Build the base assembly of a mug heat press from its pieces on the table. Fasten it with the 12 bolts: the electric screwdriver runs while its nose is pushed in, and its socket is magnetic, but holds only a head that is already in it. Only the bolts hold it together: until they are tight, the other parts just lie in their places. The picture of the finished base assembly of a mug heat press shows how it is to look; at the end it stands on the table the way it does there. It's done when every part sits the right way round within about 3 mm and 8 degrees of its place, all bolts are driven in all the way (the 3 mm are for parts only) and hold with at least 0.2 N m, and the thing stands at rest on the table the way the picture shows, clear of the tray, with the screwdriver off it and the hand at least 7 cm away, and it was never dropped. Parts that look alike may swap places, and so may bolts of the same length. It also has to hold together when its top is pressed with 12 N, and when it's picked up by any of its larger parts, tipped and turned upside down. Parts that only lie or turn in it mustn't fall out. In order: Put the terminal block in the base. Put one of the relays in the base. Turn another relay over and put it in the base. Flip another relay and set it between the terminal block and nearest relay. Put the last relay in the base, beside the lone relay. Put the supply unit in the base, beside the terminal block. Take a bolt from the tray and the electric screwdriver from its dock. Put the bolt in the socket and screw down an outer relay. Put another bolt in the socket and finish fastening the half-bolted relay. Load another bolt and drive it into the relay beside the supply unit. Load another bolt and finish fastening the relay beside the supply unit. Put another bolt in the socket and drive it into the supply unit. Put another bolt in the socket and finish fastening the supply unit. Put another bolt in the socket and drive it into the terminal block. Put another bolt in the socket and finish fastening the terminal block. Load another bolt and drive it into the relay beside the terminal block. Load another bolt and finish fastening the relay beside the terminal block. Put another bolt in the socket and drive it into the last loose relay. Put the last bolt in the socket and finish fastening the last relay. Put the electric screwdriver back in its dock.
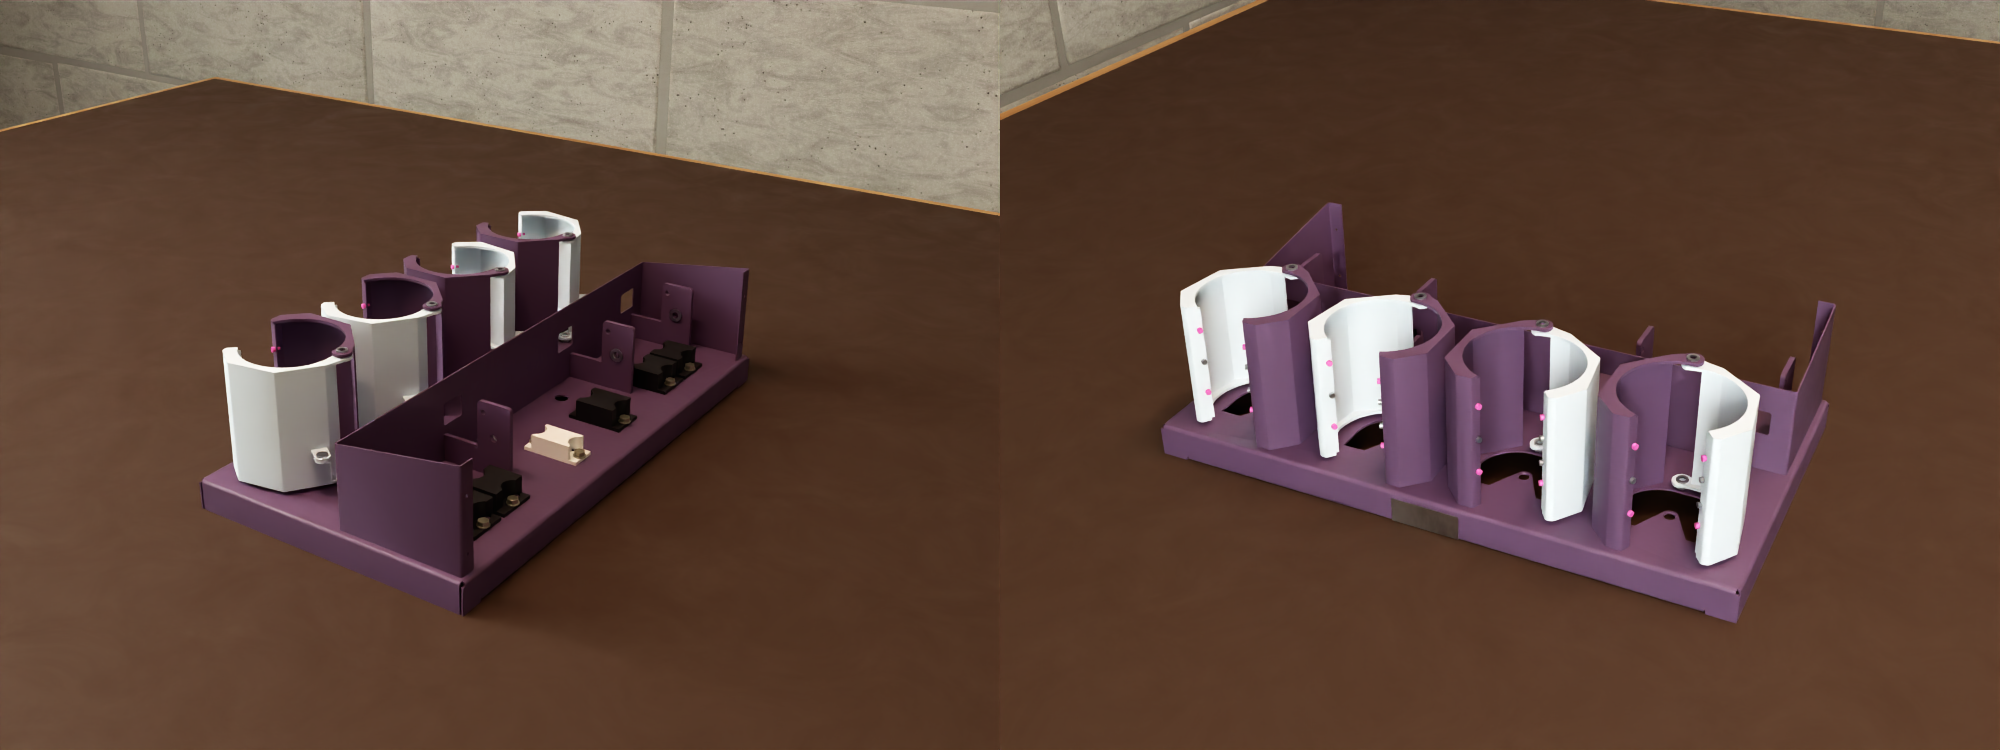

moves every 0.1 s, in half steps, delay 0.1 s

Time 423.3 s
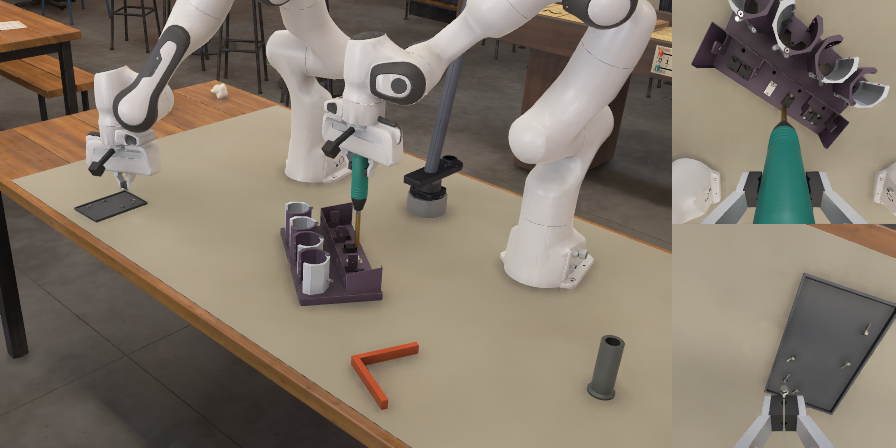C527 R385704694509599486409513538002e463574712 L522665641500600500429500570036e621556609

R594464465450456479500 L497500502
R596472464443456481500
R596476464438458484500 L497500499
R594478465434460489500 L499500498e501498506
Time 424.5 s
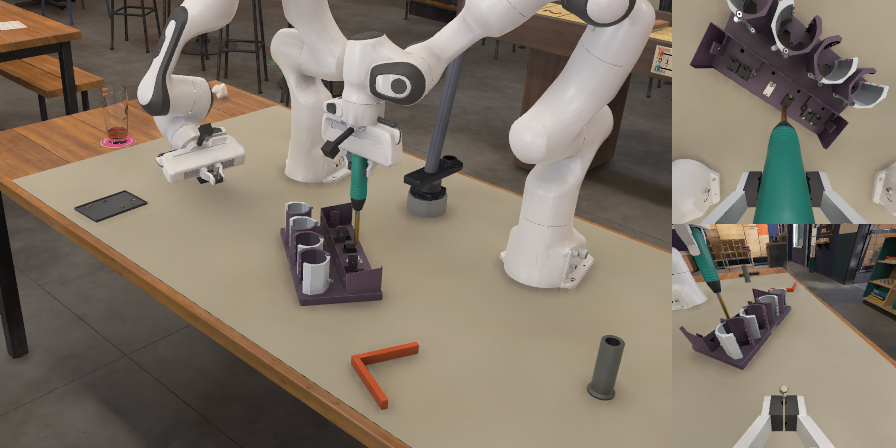C527 R445688673556529422418504443002e463564730 L522665641500600500429500570036e620555610

R564502456
R546508460497498499500
R528508469
R512506481
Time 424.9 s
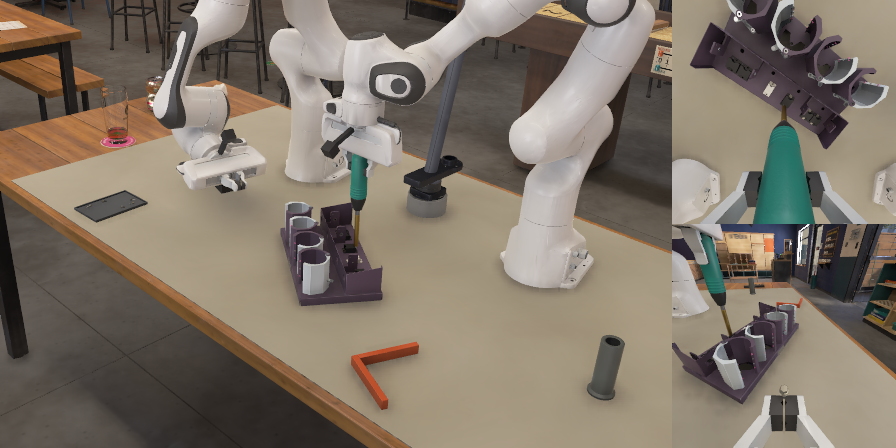C527 R457688664557522421419499441002e465564726 L522665641500600500429500570036e620555610

R506502491 L500502500
R502500499
hold
hold
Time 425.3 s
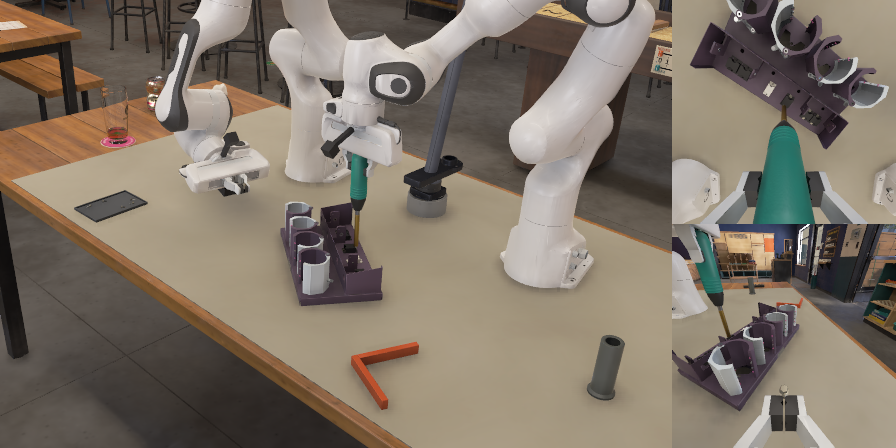C527 R459688663557522421419499441002e466565724 L522665641500600500429500570036e620555610

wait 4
L501500497
hold
hold
L502498499
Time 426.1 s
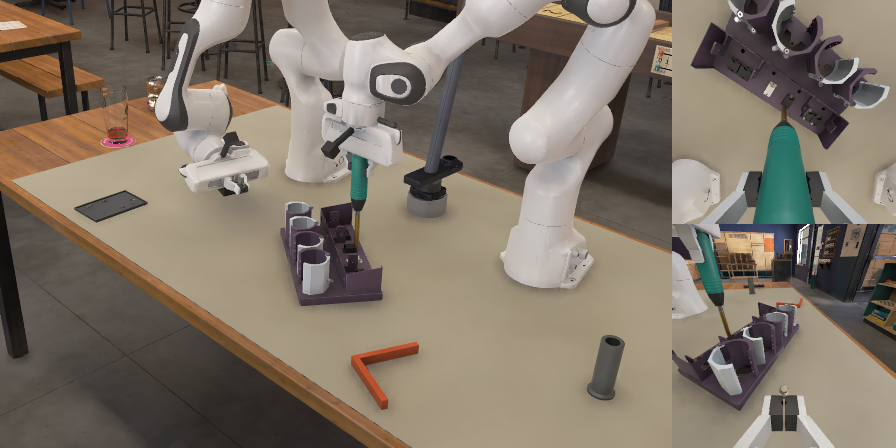C527 R458688663557522421419499441002e466565724 L522666641500600500429500570036e620555610

L502496499
L501496502
L498498504
hold
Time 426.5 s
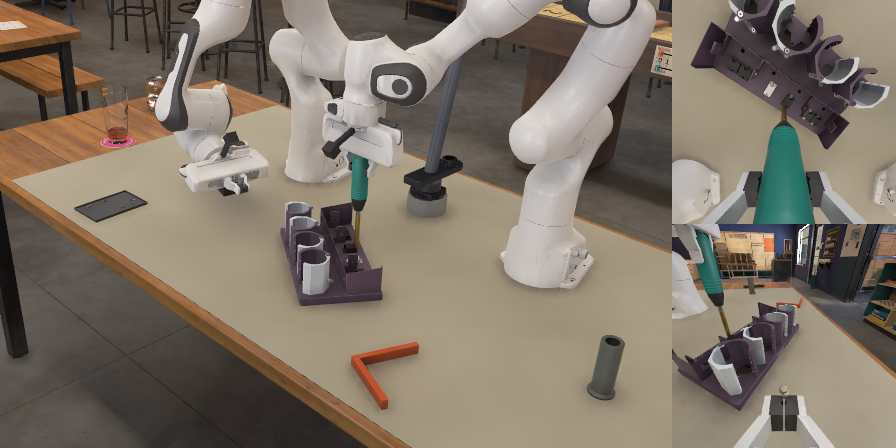C527 R458688663557522421419499441002e466565724 L522666641500600500429500570036e620555610

L497498499
hold
L500498500
L501500502
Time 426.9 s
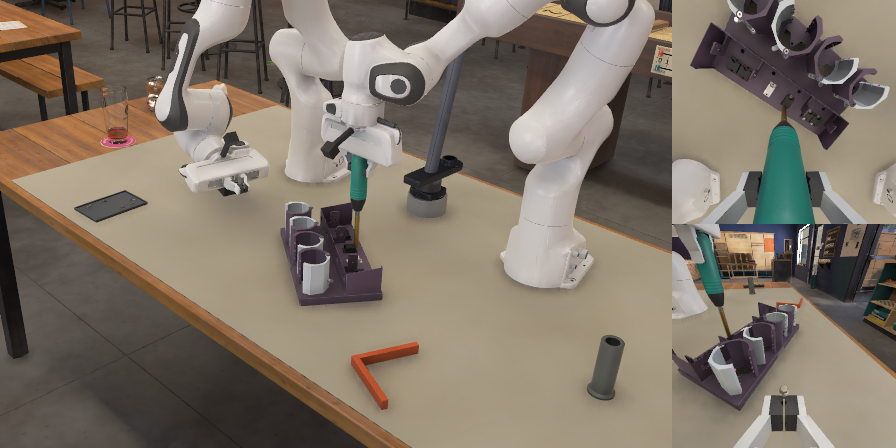C527 R458688663557522421419499441002e466565724 L522666641500600500429500570036e620555610

hold
L501498502
hold
hold
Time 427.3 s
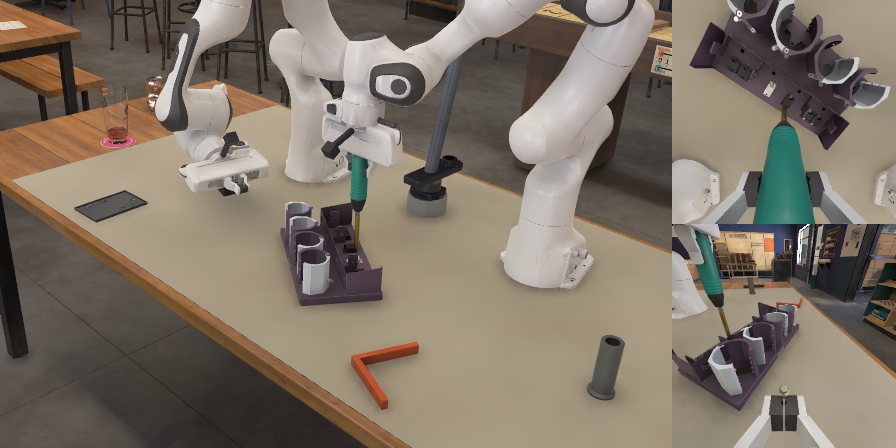C527 R458688663557522421419499441002e466565724 L522666641500600500429500570036e620555610

hold
hold
hold
hold
L500500500
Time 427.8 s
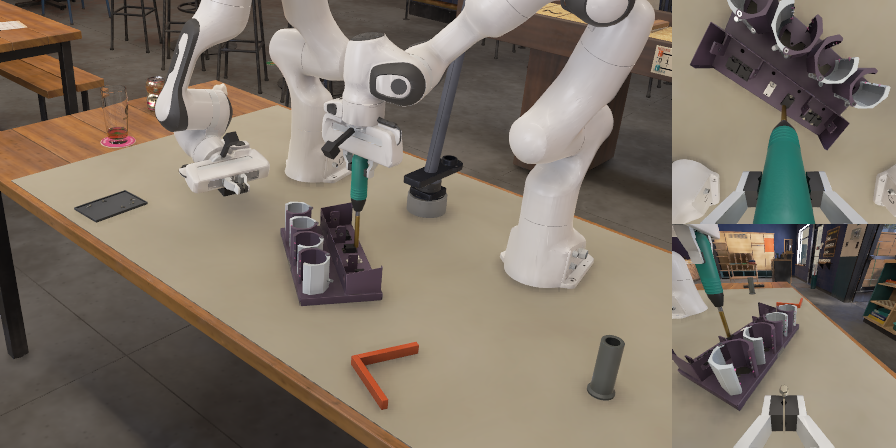C527 R458688663557522421419499441002e466565724 L522666641500600500429500570036e620555610

L499504498
L499508498
L500508500
L503510501
